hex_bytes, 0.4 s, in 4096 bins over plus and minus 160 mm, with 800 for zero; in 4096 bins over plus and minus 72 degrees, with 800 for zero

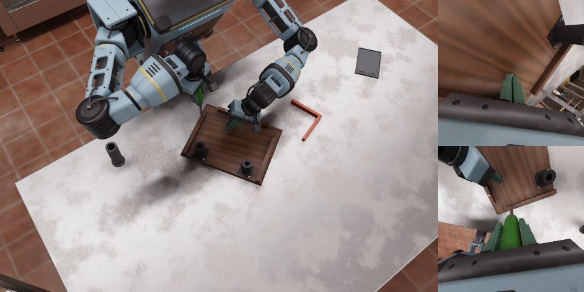R -61 1013 753, 7 99 7, -51 10 -86, 34. L 50 1169 731, -50 87 -3, -87 -50 0, 1. Base. Camera 1961, 1 88 48, 100 -1 0

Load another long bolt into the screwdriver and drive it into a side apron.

7F37948187B28067FFFFF7FD7EB816800800800FF58007FC7FF
